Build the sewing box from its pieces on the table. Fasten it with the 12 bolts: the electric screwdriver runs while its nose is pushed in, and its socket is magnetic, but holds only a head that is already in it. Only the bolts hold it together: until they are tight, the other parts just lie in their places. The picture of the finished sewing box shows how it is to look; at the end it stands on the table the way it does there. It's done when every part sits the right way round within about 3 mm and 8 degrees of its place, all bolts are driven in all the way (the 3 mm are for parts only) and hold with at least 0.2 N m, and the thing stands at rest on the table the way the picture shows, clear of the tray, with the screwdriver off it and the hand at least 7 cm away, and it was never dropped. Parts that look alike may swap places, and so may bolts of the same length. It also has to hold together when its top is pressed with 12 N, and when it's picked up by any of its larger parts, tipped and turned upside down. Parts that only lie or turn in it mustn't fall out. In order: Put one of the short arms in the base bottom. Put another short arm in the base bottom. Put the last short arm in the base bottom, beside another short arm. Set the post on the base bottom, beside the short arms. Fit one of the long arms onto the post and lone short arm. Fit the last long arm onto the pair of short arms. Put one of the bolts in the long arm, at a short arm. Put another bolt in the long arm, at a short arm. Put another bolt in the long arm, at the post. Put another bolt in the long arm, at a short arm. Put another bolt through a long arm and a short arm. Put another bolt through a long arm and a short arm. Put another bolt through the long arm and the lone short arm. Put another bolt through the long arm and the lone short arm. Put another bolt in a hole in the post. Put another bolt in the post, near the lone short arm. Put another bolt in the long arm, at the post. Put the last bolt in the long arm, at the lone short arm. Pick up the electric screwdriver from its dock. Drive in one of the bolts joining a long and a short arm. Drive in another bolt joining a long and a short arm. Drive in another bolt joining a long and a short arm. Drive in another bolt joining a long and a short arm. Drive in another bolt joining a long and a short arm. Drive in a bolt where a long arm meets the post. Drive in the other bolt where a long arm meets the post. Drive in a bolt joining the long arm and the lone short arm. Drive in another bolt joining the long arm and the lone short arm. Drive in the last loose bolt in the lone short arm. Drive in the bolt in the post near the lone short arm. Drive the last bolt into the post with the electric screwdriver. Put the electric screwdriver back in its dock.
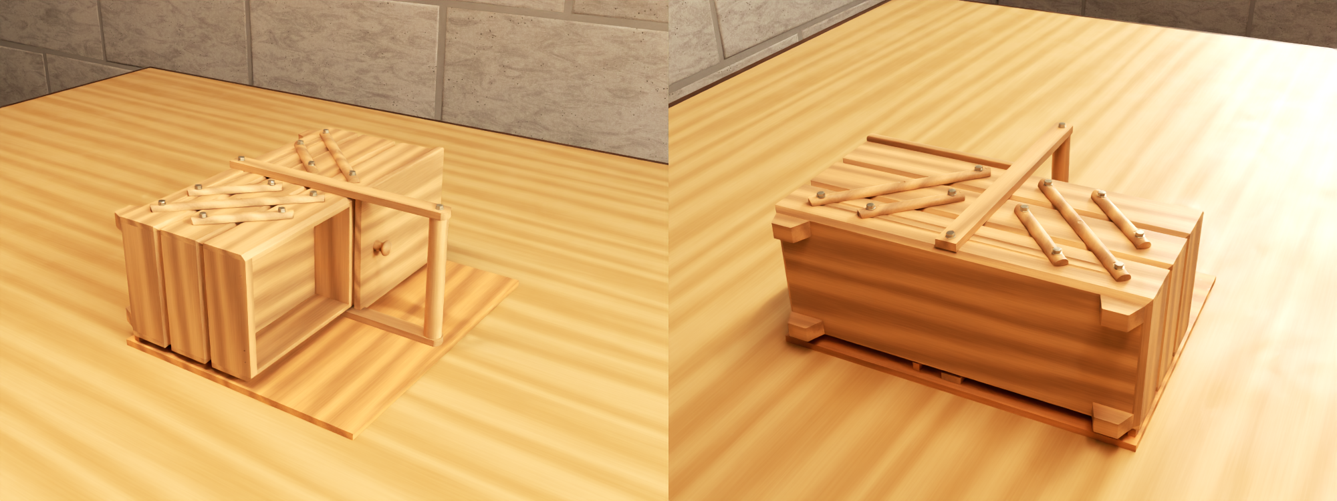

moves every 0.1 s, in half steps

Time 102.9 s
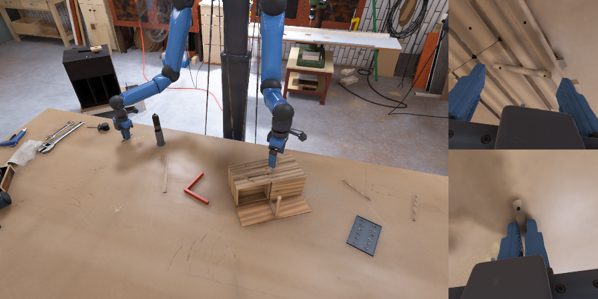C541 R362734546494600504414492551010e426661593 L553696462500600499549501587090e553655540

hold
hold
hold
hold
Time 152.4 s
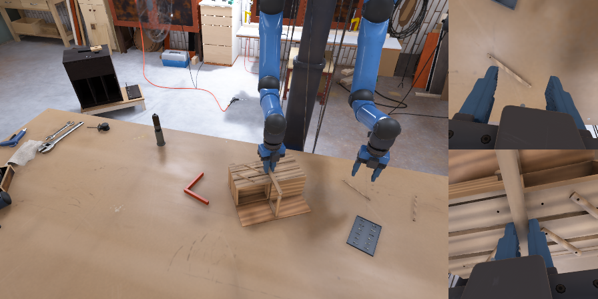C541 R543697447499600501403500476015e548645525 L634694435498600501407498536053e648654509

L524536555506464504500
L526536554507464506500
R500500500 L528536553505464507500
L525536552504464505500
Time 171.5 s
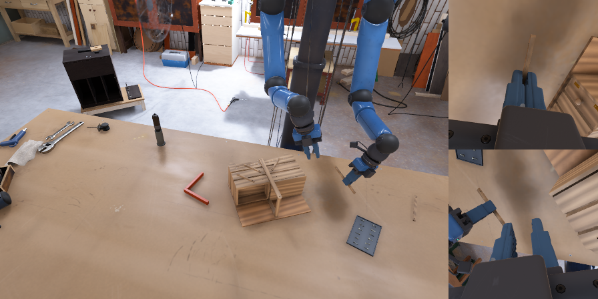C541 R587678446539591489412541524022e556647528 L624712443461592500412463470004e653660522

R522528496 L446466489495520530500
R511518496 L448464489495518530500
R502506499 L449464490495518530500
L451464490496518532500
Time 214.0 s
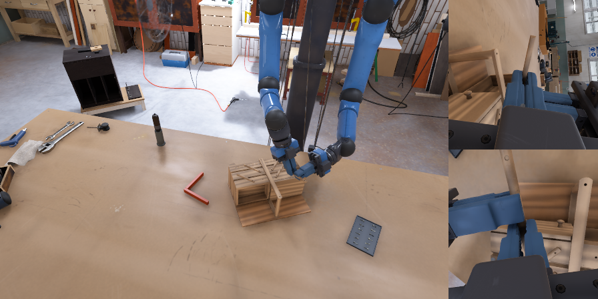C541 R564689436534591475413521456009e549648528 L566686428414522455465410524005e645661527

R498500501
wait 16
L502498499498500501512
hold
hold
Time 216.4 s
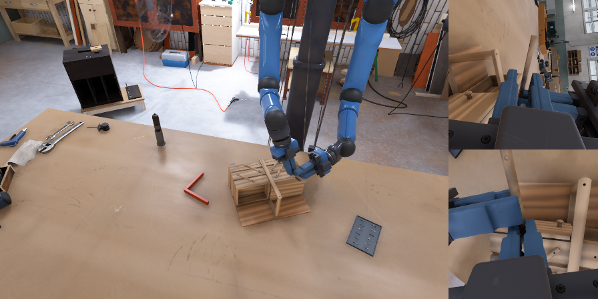C541 R564689436534591475413521456006e548648528 L567686428414521454465410525017e645661528

R476502494501498502500 L517496510
R459498499501490508500 L531492518
R510498503499502498500 L494500496
hold
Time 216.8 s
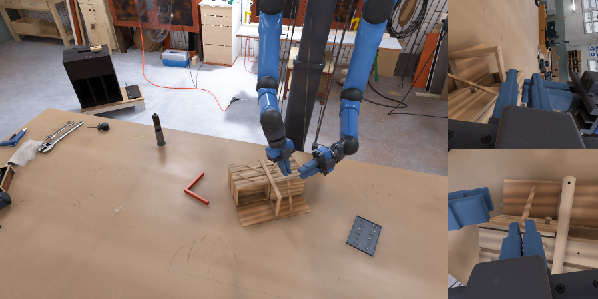C541 R561689435534591476413520455007e547647528 L569685429414521454465410525017e646662529

hold
hold
hold
hold
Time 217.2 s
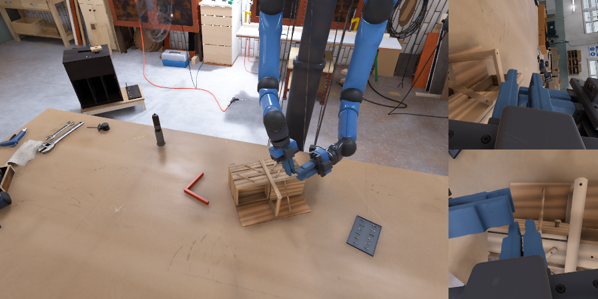C541 R563689435534591475413521456007e548648528 L568685428414521454465410525017e646662528

hold
hold
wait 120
L503498501
L511496506
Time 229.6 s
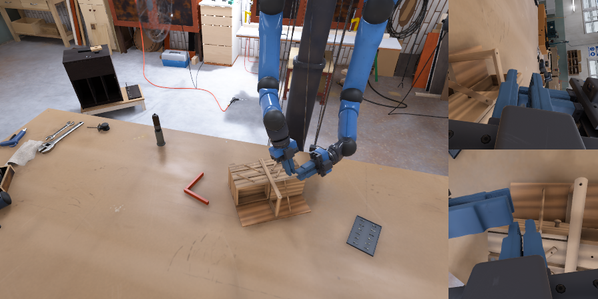C541 R563689435534591475413521456007e548648528 L568685428414521454465410525017e646662528

L522494513
L538492519
L545490521
L535490518
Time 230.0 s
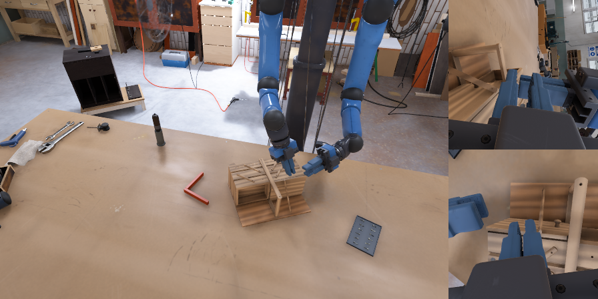C541 R563689435534591475413521456007e548648528 L576683432414521454465410525017e649663534

L522492513
L511496506
hold
hold
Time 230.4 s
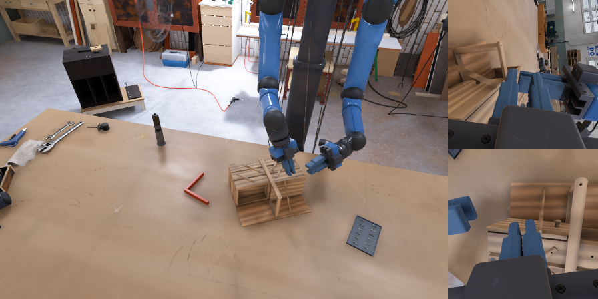C541 R563689435534591475413521456007e548648528 L578683433414521454465410525017e650664536

hold
hold
L501500502
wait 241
B500499500
B500492500
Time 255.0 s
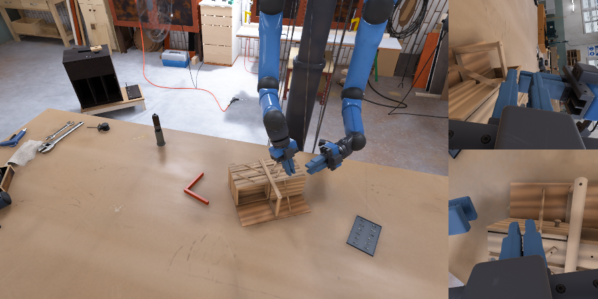C541 R563689435534591475413521456007e548648528 L578683434413521454465410525017e650664536

B500480500
R494500502 B500467499
B500456499
B500449499
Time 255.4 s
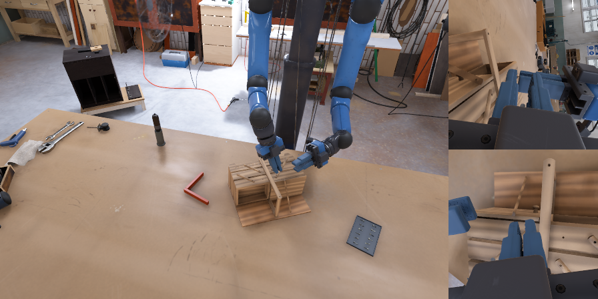C541 R548689440534591475412521457007e535648532 L563683438413521455465409525017e637664540

B500448499
B500451499
B500458500
B500469500
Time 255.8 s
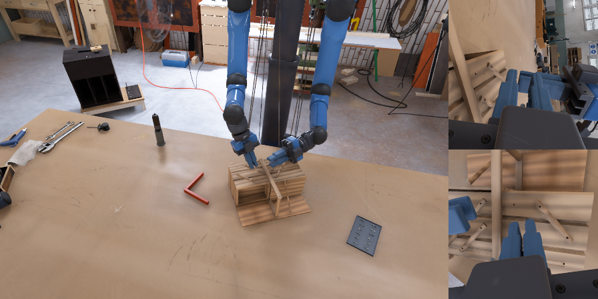C541 R526689446535590475413522457007e514648538 L541683444413521455465410525017e616664545

B500483500
hold
hold
R508500499501500502500
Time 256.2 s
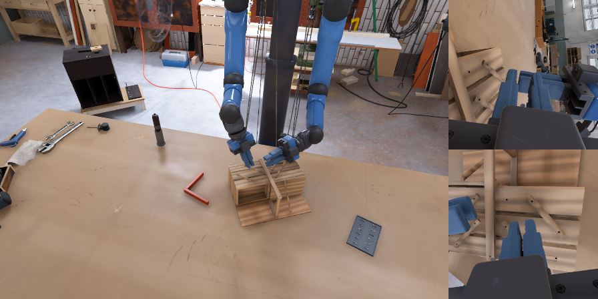C541 R525689446534591475412521457007e510648539 L540683444413521455465410525017e612664547

hold
hold
hold
hold
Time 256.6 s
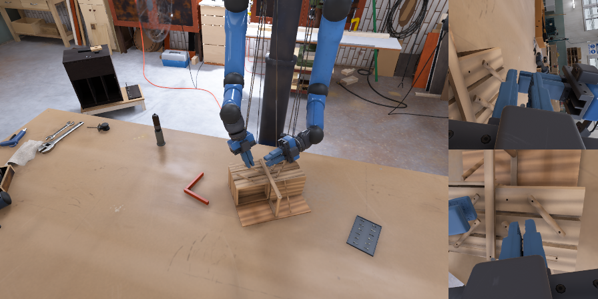C541 R524690446534591475412521457007e510648539 L539683444413521455465410525017e612664547

hold
hold
hold
hold
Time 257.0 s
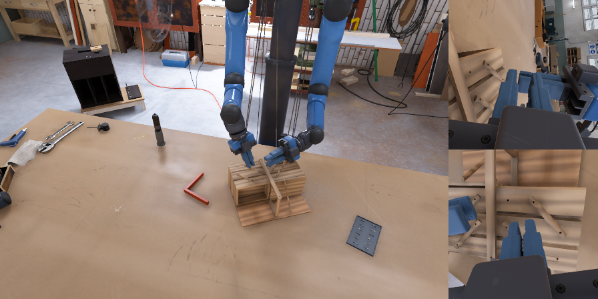C541 R525690446534591475412521457007e510648539 L540683444413521455465410525017e612664547

hold
hold
hold
hold
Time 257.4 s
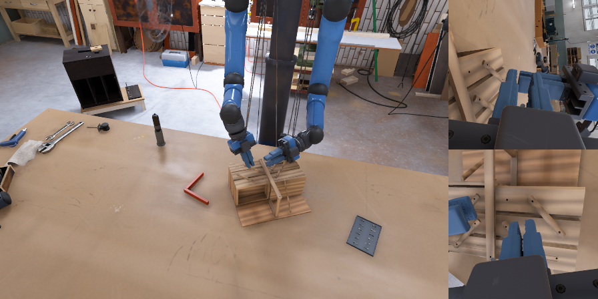C541 R525690446534591475412521457007e510648539 L540683444413521455465410525017e612664547

hold
hold
hold
hold
L500500500500500500513
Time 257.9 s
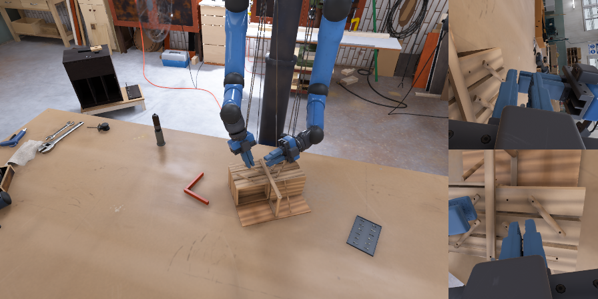C541 R525690446534591475412521457007e510648539 L540683444413521455465410525017e612664547

L500500500497504499500
L502498499494508496500
L504496499489516494500
L504496500486524491500
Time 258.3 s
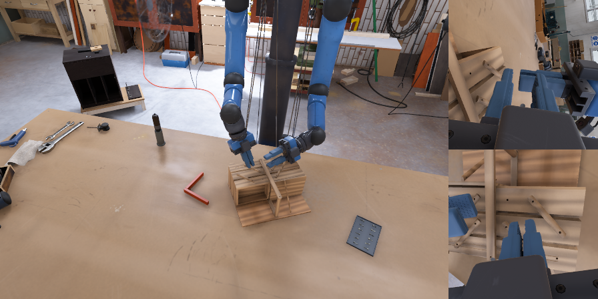C541 R525689446534591475412521457007e510648539 L540682444411522460465412531030e612663544

L504498500483528490500
L504498499482528488500
L506498500481530486500
L508498499480530487500
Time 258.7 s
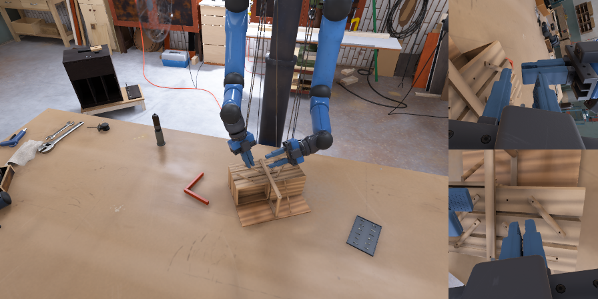C541 R525690446534591475412521457007e510648539 L541682444406526477466421550030e612661535

L508498499480530489500
L506498500482530488500
L506498500482530488500
L508500499481530486500
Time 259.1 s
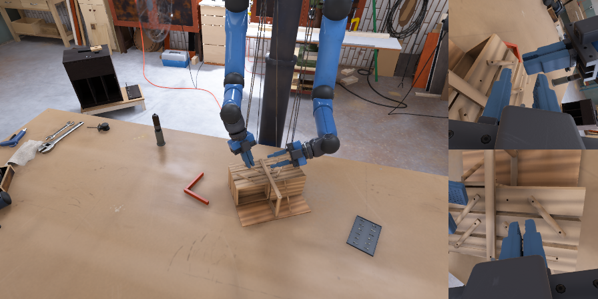C541 R525690446534591475412521457007e510648539 L542682444406533494472432568030e611657525

L508498499480530487500
L508498499480530489500
L508500499482530488500
L509500496481530486500
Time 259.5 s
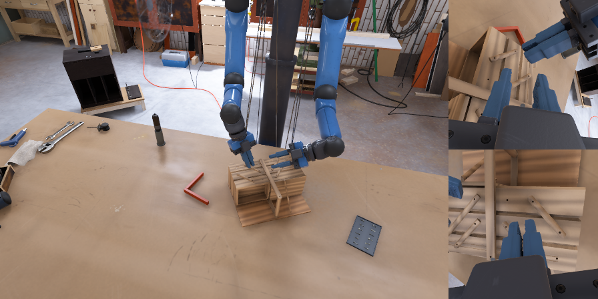C541 R525690446534591475412521457007e510648539 L544682443410542510484446583030e610651515

L509500496480530487500
L510500498480530489500
L510500498482528488500
L511502496481528486500
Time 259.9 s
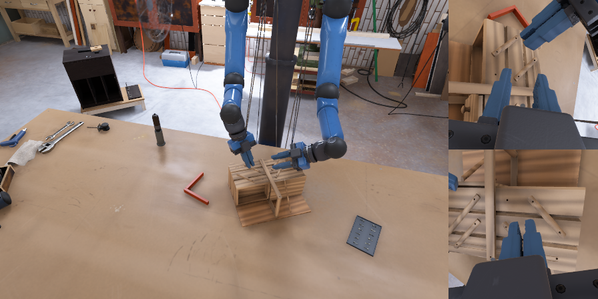C541 R525690446534591475412521457007e510648539 L546682443418553523499460591030e608645507

L511504496480530487500
L510504498480530489500
L509506496482530488500
L510508494481530486500
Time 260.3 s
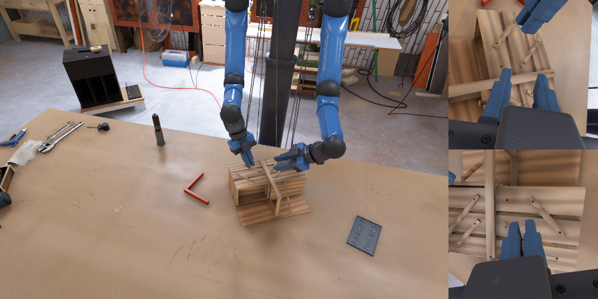C541 R525690446534591475412521457007e510648539 L549684442430564532518473594030e605638500

L510510494480530487500
L511512496480530487500
L511512496480530487500
L512514493480528489500
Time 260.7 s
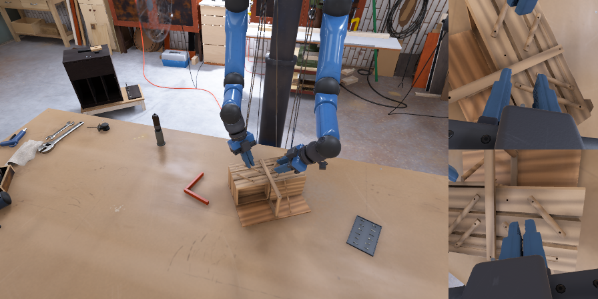C541 R525690446534591475412521457007e510648539 L551686440446576536538484591030e601633496

L512514493482528488500
L512514493481530486500
L512514493480530487500
L514514492480530489500
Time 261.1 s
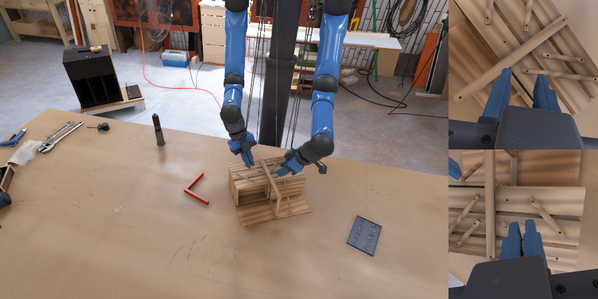C541 R525690446534591475412521457007e510648539 L554690439462586534557492582030e598630494

L513514495480530489500
L512514493480530487500
L512514491480528487500
L511512489480528489500
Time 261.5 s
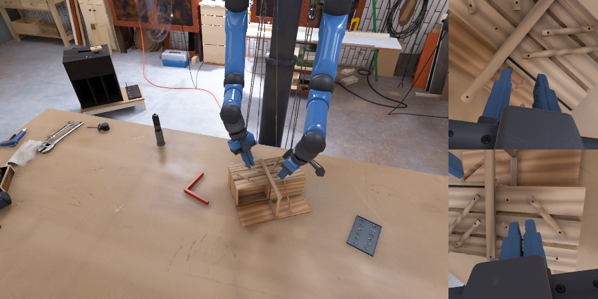C541 R525690446534591475412521457007e510648539 L557693437478593528573497568030e595630496

L511514489482530488500
L512514491481530486500
L512512491480530487500
L511512489480530489500
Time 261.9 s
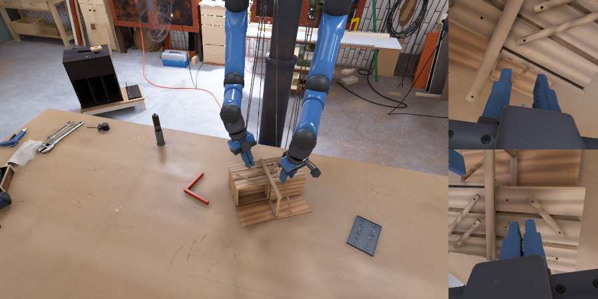C541 R525690446534591475412521457007e510648539 L559696434493598517587498549030e592632498

L511512489480528489500
L511510489482526488500
L509508490486522491500
L506506493489516494500
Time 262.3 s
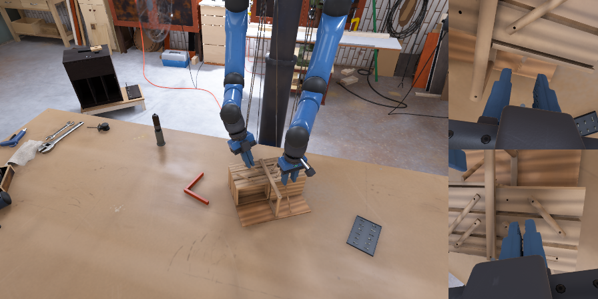C541 R525690446534591475412521457007e510648539 L562698432503600505595495531030e591636502

L503502497494510496500
hold
L500500500
hold
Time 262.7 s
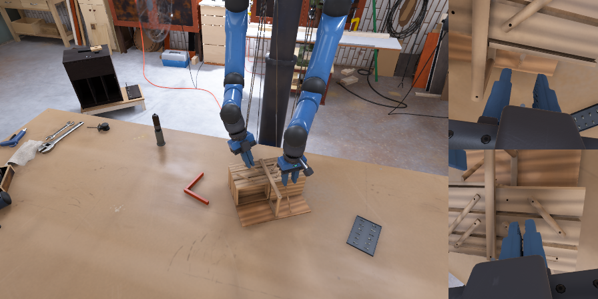C541 R525690446534591475412521457007e510648539 L562698431505600502596494527030e591637503

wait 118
L500500500500500500486
L500502500499502498500
L498506501498506494500
L498508501497508493500
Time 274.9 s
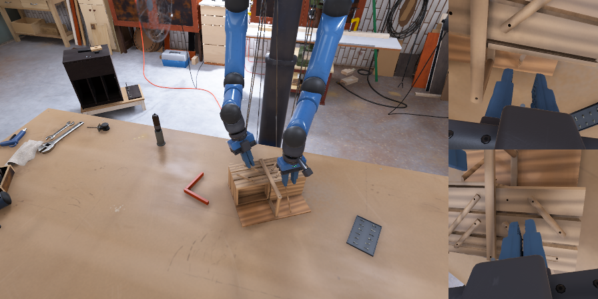C541 R525690446534591475412521457007e510648539 L562699431507600501596493525019e590637503

L496510501497510493500
L496510501496510491500
L496508501496510491500
L496508500498508490500
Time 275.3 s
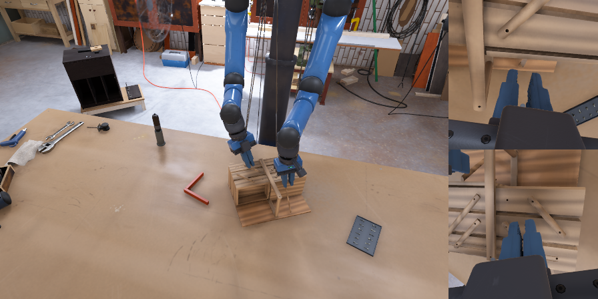C541 R525690446534591475412521457007e510648539 L561701431514599498597487518016e588636504

L496510500499508492500
L497514499497508493500
L503522501498508494500
L504528500499504496500
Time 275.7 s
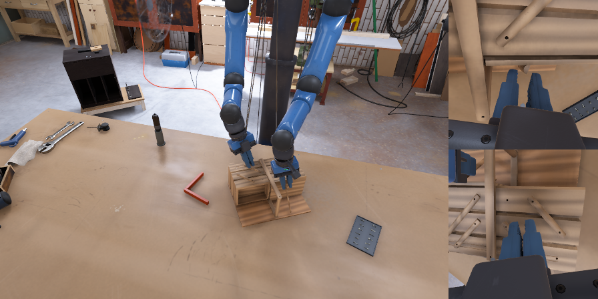C541 R525690446534591475412521457007e510648539 L561705431520598496597481512016e586635504

L506532500
L508532499
L508528499
L506522498
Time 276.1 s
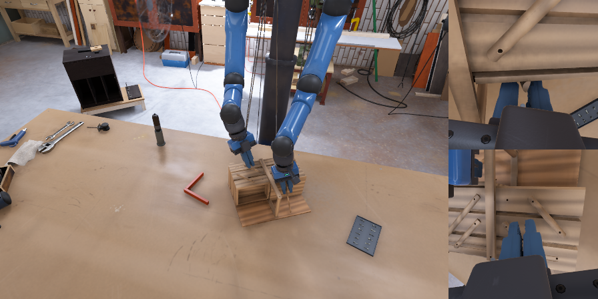C541 R525690446534591475412521457007e510648539 L562712431520598496597480512016e585633502

L504514499
L503508501
hold
hold
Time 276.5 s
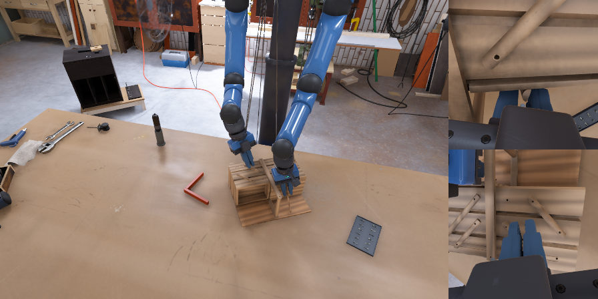C541 R525690446534591475412521457007e510648539 L563714431520598495597480512016e585632501

L500498500500500500491
hold
hold
hold
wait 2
